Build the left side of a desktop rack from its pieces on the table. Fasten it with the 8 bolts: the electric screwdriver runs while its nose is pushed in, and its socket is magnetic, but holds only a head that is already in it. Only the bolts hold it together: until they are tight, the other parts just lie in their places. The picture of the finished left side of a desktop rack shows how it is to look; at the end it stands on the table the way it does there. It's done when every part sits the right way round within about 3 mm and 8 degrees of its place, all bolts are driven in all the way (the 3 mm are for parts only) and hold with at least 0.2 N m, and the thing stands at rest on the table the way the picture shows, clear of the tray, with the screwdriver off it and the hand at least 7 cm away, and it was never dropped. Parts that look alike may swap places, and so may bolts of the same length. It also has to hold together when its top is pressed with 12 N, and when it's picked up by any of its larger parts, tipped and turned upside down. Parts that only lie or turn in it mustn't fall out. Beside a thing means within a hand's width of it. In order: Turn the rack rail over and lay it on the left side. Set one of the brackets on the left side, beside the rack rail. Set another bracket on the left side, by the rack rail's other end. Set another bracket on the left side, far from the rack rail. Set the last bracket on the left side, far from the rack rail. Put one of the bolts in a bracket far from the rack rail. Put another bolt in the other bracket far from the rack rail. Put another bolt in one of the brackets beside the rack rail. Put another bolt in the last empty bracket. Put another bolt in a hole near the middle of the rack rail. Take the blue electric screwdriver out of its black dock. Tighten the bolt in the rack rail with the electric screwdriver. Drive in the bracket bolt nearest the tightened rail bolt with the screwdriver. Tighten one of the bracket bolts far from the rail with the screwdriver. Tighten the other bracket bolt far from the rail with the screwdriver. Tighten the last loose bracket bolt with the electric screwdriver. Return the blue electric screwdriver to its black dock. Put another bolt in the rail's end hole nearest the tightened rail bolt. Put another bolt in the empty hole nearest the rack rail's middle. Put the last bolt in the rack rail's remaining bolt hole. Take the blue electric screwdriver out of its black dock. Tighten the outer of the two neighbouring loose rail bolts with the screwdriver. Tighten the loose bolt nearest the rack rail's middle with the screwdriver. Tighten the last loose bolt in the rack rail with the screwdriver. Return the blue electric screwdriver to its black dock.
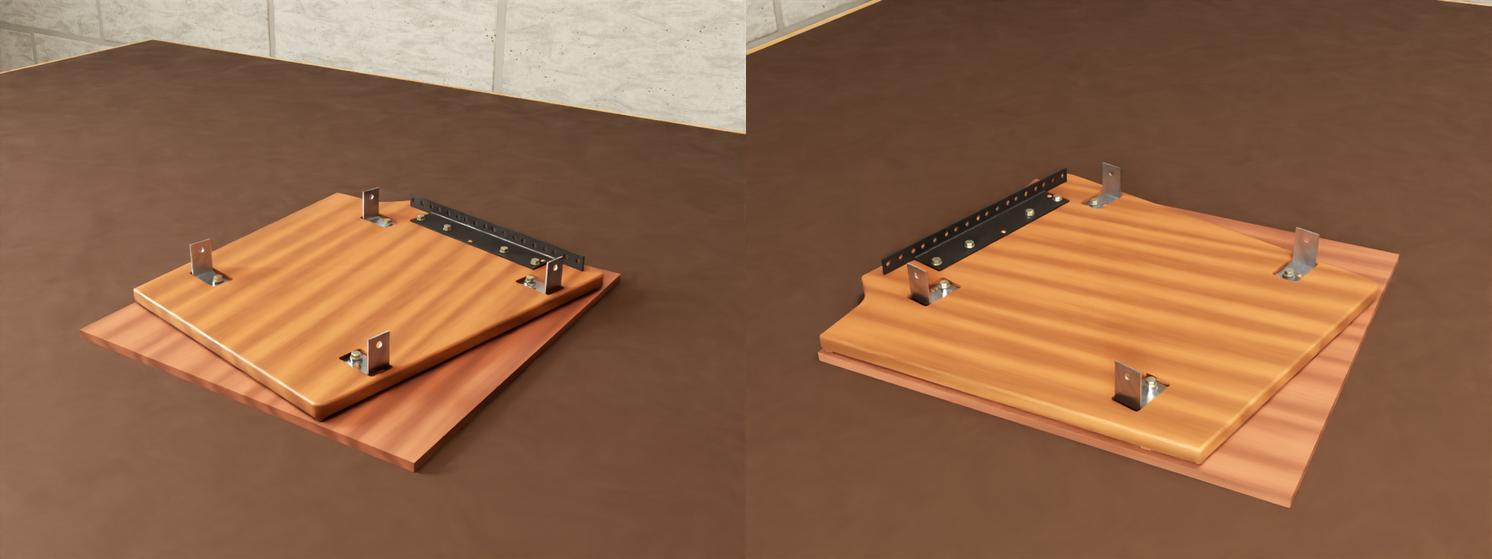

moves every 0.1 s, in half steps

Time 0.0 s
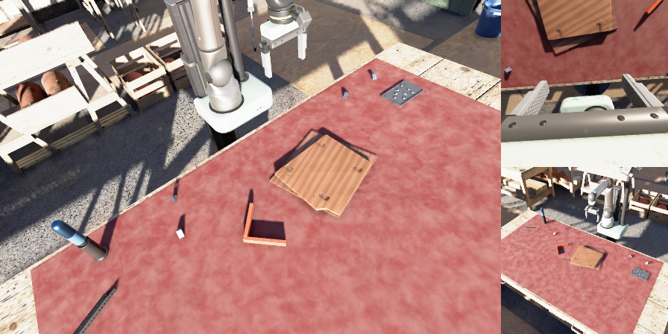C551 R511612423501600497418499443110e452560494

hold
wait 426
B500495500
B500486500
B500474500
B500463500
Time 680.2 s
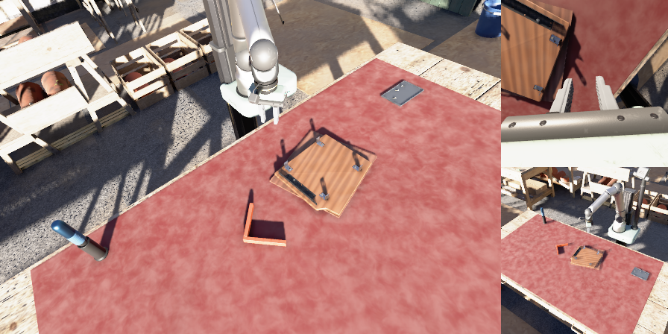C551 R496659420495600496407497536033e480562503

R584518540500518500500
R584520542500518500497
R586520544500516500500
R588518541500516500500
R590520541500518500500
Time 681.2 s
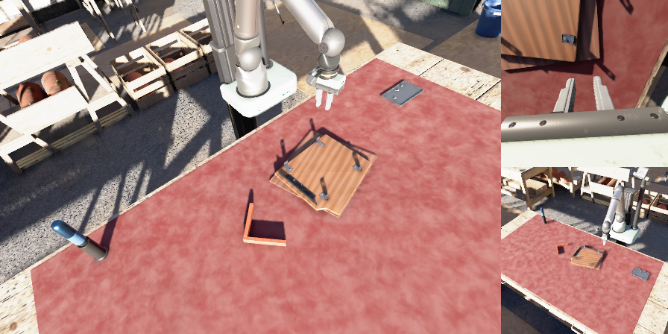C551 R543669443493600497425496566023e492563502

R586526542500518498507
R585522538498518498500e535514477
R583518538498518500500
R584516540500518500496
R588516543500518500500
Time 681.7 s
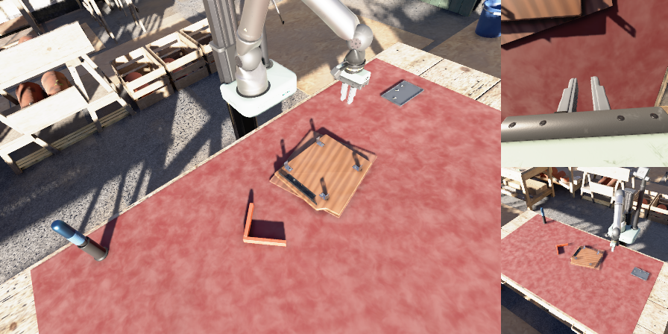C551 R567675454492600498437497578019e504567497

R588518541498518500500
R586520544498518500500
R585522548500518498497
R584522546500518498507
R586520540498518500500
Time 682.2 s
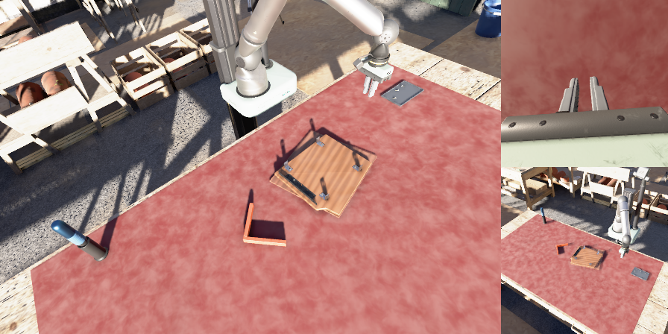C551 R590680467491600498452497588016e520575495

R589520537498518500500
R590522539500518500496
R588520539500518500500
R590518539498518498500
R586524540498516498500e562554510
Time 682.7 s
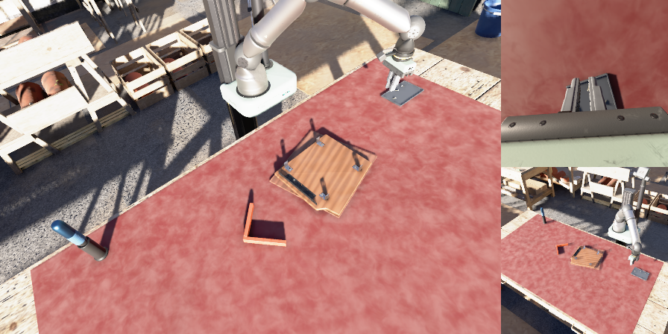C551 R615686478491600499468498595012e538587498

R577534539498514500500
R556544527498512500500
R531552518500506498503
R511546505500502498500
R502532500
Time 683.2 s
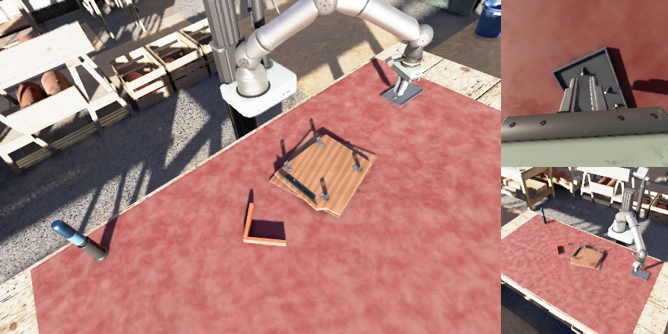C551 R625698483490600499475499597015e550600500

R500520498500500500496
R498512496
hold
hold
R500500500
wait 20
R500502500
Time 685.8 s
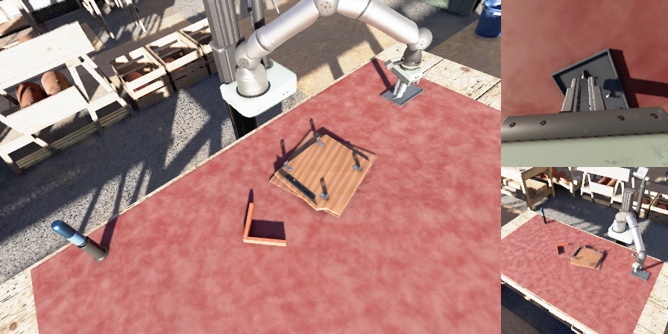C551 R625700483490600499475499597011e551601500

R502508500500502500500
R502514500
R502512500500502500500
R500508500
hold
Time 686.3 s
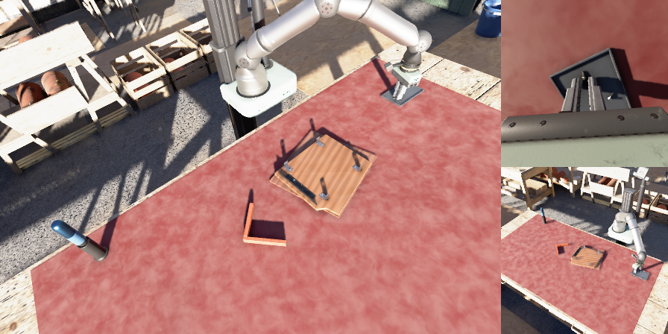C551 R625702483490600499476499597011e552602499

R500502500
R500502500500500500497
hold
R500500500500500500497
hold
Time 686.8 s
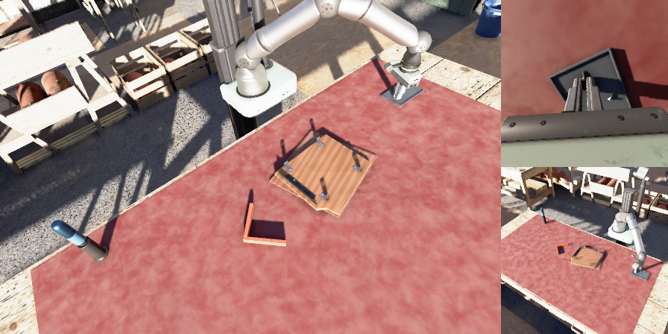C551 R626703483490600499476499597006e552602499

hold
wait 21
R500492500
R500476500
R493454495502500498500
R482436486503498496500
